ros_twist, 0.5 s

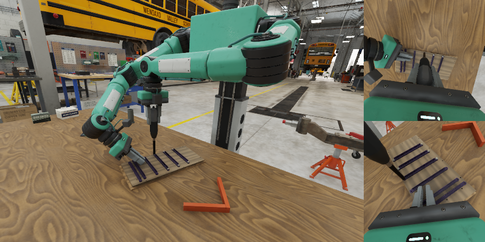R 551 -62 790, -53 48 -70, 67 74 0, 9. L 473 -73 935, 0 0 -100, -96 28 0, 30. Base. Camera 887 406 1155, -74 -59 -33, -64 77 4

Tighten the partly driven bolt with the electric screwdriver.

right_twist: {linear: {x: 0.000, y: 0.000, z: 0.000}, angular: {x: 0.00, y: 0.00, z: 0.00}}
right_gripper: {position: 0.009}
left_twist: {linear: {x: 0.033, y: 0.112, z: 0.049}, angular: {x: 0.00, y: 0.00, z: 0.00}}
left_gripper: {position: 0.020}
cmd_vel: {linear: {x: 0.000, y: 0.000}, angular: {z: 0.000}}
